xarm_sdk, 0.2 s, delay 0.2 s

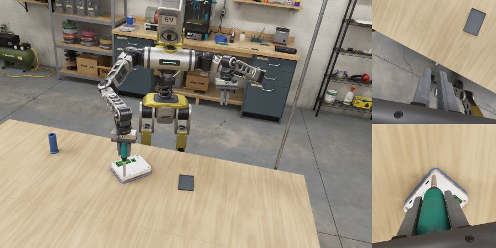R 584 -210 176, 0 0 -100, -10 -99 0, 34. L 380 280 369, 21 0 -98, 0 -100 0, 11. Base. Camera 1791 -87 1036, -86 11 -49, 8 99 9
right.set_servo_cartesian([583.9, -209.6, 176.2, 179.8, 0.1, -6.0])
right.set_gripper_position(259)
left.set_servo_cartesian([379.5, 280.4, 369.0, 179.9, -12.2, -0.1])
left.set_gripper_position(88)
base.move(0.0, 0.0, 0.0)

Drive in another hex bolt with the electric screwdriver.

right.set_servo_cartesian([583.9, -209.6, 170.5, 179.8, -0.1, -5.9])
right.set_gripper_position(0)
left.set_servo_cartesian([380.0, 280.4, 368.8, 179.9, -12.1, -0.1])
